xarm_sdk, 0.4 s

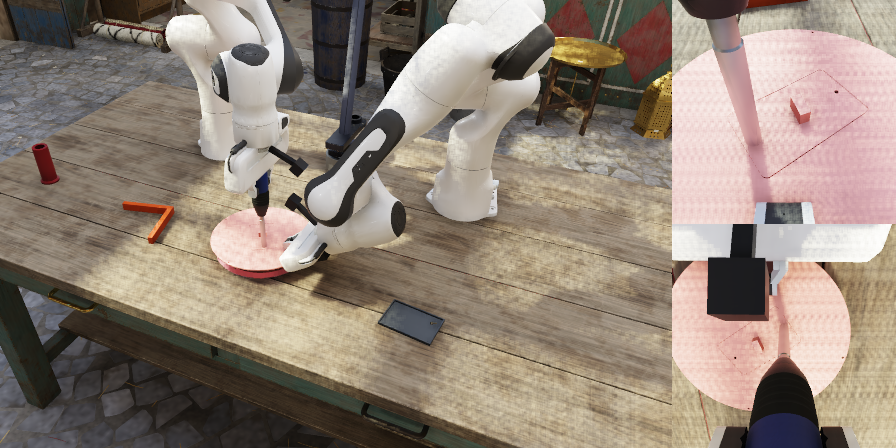R 464 2 960, 0 0 -100, 100 0 0, 37. L 443 58 812, -1 -87 -50, -100 1 0, 0. Camera 1332 540 1603, -74 -31 -59, -40 92 2
right.set_servo_cartesian([463.6, 1.5, 960.4, 179.8, 0.0, 90.2])
right.set_gripper_position(391)
left.set_servo_cartesian([443.4, 58.3, 812.2, 179.9, -60.0, -90.3])
left.set_gripper_position(0)

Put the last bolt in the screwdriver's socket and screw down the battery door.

right.set_servo_cartesian([463.4, 1.3, 987.2, 179.8, -0.1, 90.1])
right.set_gripper_position(8)
left.set_servo_cartesian([442.9, 58.4, 810.4, 179.7, -59.8, -90.1])
left.set_gripper_position(26)
